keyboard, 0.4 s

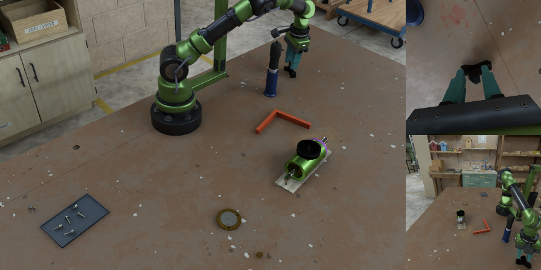R 336 813 1358, -4 99 9, -32 -10 94, 33. Camera 871, 0 65 76, 100 0 0

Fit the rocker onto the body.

> f9 w1
